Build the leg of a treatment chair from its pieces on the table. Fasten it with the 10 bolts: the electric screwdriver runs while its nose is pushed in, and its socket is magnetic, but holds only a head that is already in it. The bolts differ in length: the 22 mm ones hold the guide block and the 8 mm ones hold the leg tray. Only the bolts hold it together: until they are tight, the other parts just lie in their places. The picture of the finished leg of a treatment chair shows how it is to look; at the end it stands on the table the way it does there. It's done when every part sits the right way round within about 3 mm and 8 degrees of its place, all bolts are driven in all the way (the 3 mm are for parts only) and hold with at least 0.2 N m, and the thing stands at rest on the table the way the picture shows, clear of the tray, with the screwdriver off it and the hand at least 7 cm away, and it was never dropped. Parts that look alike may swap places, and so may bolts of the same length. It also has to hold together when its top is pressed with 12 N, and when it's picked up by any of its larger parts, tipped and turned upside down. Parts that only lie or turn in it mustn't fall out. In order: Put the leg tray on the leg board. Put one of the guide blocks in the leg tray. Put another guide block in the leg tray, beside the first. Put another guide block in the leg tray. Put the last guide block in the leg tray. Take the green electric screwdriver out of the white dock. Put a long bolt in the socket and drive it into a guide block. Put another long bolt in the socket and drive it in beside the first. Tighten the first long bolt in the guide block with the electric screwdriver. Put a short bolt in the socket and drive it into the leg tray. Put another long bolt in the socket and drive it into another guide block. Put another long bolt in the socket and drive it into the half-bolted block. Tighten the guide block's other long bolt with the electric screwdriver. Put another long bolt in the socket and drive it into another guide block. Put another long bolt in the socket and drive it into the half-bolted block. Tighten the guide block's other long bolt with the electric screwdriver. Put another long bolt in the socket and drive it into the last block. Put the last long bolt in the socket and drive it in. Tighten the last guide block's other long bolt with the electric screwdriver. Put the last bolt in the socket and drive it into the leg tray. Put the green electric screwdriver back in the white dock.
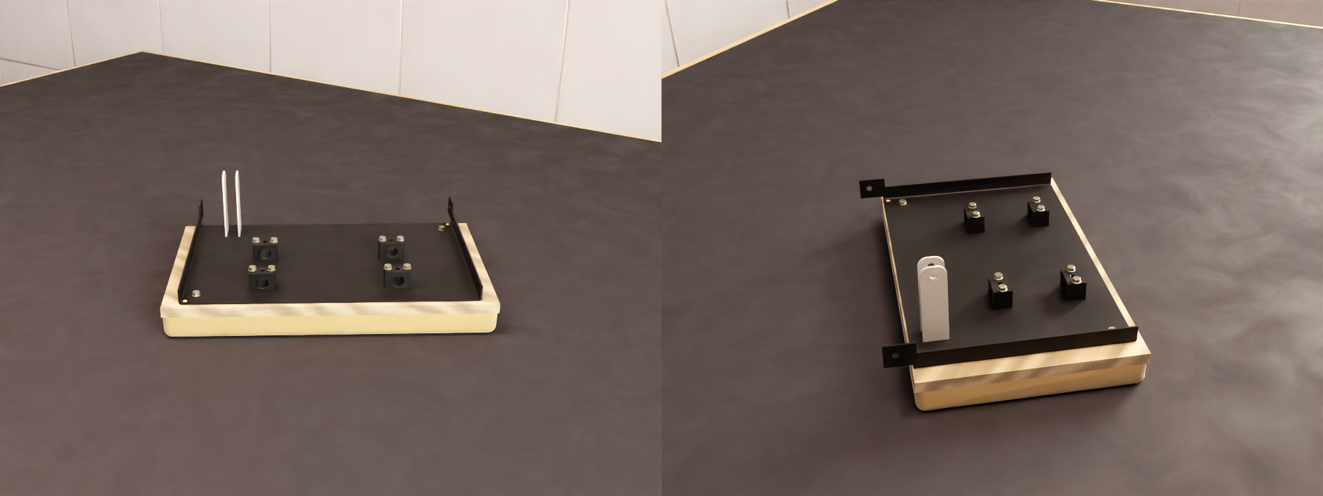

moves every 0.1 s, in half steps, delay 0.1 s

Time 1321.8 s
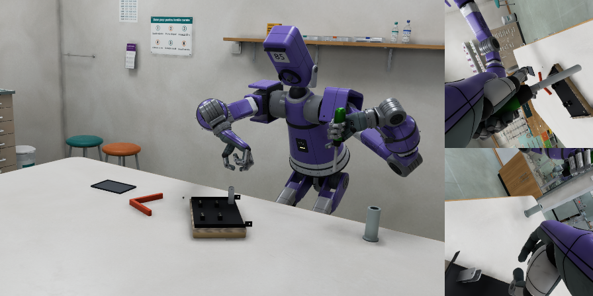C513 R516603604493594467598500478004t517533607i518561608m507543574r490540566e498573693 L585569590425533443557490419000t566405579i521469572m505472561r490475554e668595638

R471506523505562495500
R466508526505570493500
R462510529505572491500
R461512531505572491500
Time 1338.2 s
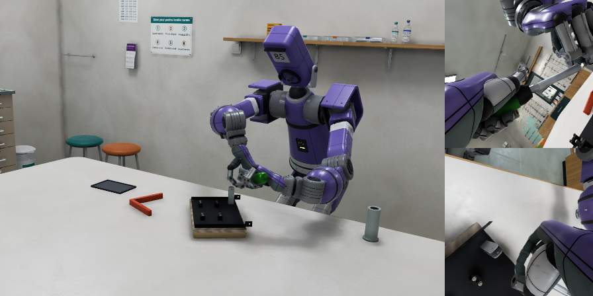C513 R515616601461580455588547509000t518540605i519554607m507544568r490542561e505573688 L516606568413546484549581468000t566405579i521469572m505472561r490475554e606603628

hold
hold
hold
hold
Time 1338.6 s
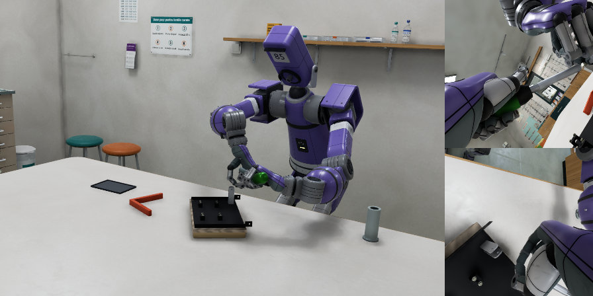C513 R515616601461580455588547509000t518540605i519554607m507544568r490542561e505573688 L516606568413546484549581468000t566405579i521469572m505472561r490475554e606603628

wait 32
Rt500501500
R500500498t500503499i500497498m500500501
R499498496t501507497i501494496m499500500
R501496492t501510494i502490494m500500498r500500498
R503496491m500500497e507484493
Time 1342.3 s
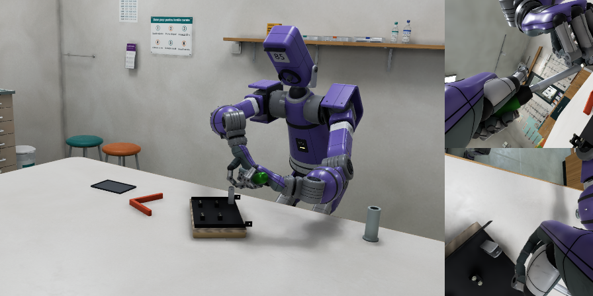C513 R515615600461581455588547509000t518541606i519554607m506544568r490542561e506573687 L516606568413546484549581468000t566405579i521469572m505472561r490475554e606603628

R505496491t501511493i502489493m500500497r500501497
R505494491m500500497
R506496489m500501498r500501498e513486492
R506496489m500501498 L500498502
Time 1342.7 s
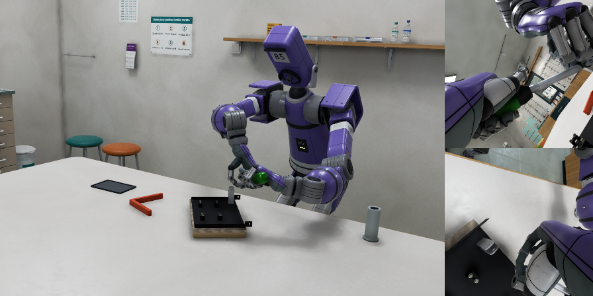C513 R516615598461581456588547509000t518541606i520553607m506544564r490543557e507570686 L516606568413546484549581468000t566405579i521469572m505472560r490475554e606603627

R506494489
R506494487t502511493r500500499e514484489
R506494487 Le504498499
R508492485
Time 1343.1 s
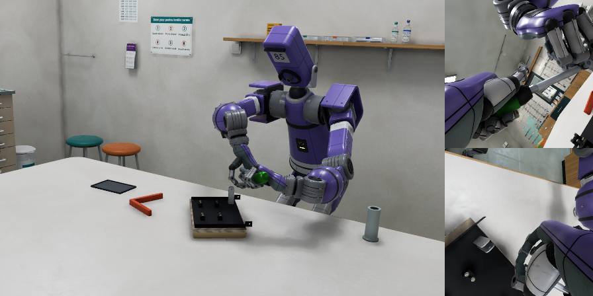C513 R516614597461581456588547509000t518541606i520553607m506545563r490543556e509567684 L517605567413546484549581468000t566405579i521469572m505472560r489475554e607603627

R508492486i501490494
R506496489e513488492
R501498494t500510494i501491495
R500496498t500508496i501493497m500500501r500500501
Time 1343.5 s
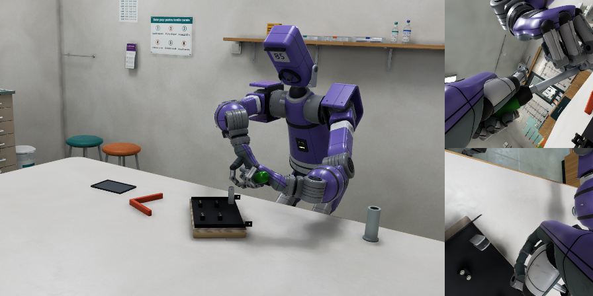C513 R517614595461581456588547509000t519541605i519553607m506545563r490543556e511565683 L517605567413546484549581468000t566405579i521469572m505472560r489475553e607603627

R500498502t499504498i500496498m500500502
R499502506t499503498i500497499m500499503r500499503
R497504509m500499504r500499503
Rm500499504r500499503
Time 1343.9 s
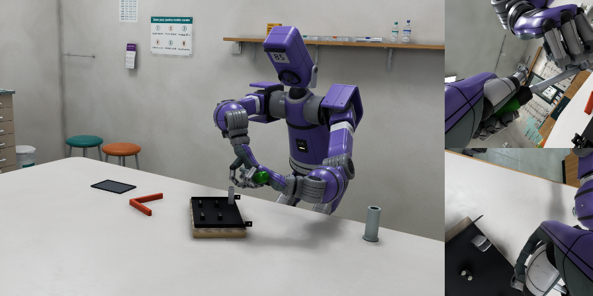C513 R517614597461580455588547509000t518541605i519553607m506544565r490542558e508566685 L516605568413546484549581468000t566405579i521469572m505472560r489475553e607603627

Rr500499503
Rm500500502
hold
hold
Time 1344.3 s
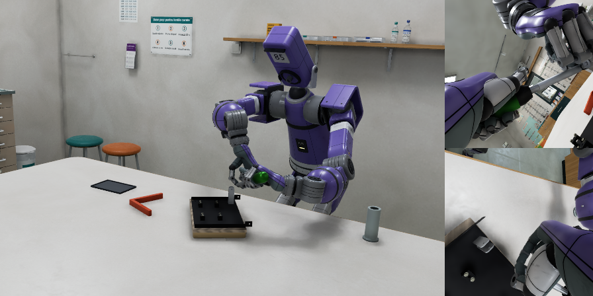C513 R516614597461581455588547509000t518541605i519553607m506544569r490541561e508566685 L516605568413546484549581468000t566405579i521469572m505472560r489475553e607603627

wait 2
Rt499503499
Rt499501499i500499499
R500500500t500499500i500501500
hold
Rt500498500i500502500
Rt500497500i500503500
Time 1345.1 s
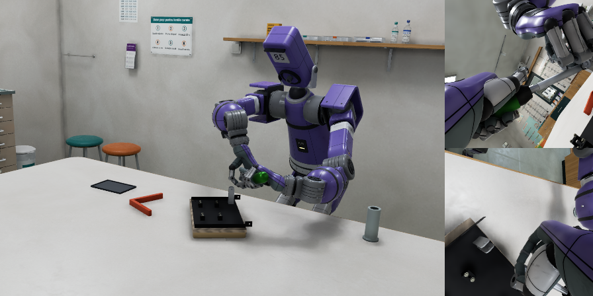C513 R516614597461580455588547509000t519540605i519554607m506544569r490541561e507566685 L516605568413546484549581468000t566405579i521469572m505472560r489475554e607604627

Rt500496500i499504500
Rt499493501i498508501m500500502r500500502
Ri498508501r500499503
Ri499504501m500500502r500499503
